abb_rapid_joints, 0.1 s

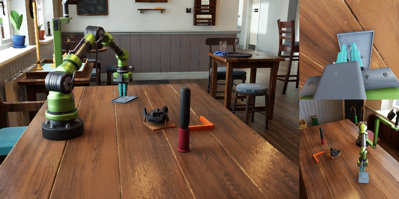R joints -57 50 4 69 -24 71 159, 271 466 47, 0 0 -100, -89 45 0, 11. Camera 201 -1313 489, 12 96 -26, 99 -12 0
MoveAbsJ [-57.4,50.2,4.2,69.3,-23.6,71.4,159.2], vmax, fine, tool0;
g_MoveTo 11.3;

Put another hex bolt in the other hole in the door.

MoveAbsJ [-57.4,50.9,4.2,69.1,-23.4,70.7,159.4], vmax, fine, tool0;
